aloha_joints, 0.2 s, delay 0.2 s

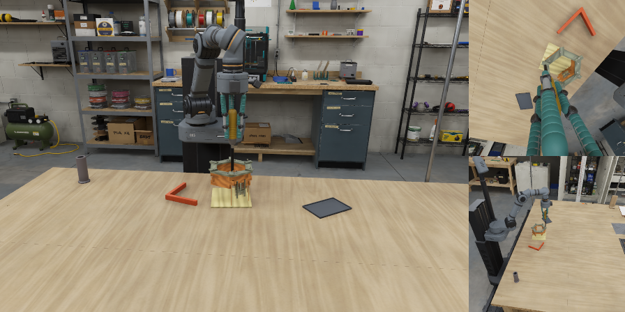R joints -5 -24 22 71 -33 104 15, 550 199 277, 2 0 -100, -31 -95 -1, 30. Torso joints 679. Base. Camera 1675 315 595, -94 -9 -33, -10 100 0
[-0.091, -0.419, 0.388, 1.232, -0.578, 1.820, 0.256, 0.23, 0.679, 0.000, 0.000, 0.000]

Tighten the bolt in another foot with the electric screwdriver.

[-0.087, -0.426, 0.383, 1.251, -0.569, 1.800, 0.259, 0.16, 0.679, 0.000, 0.000, 0.000]
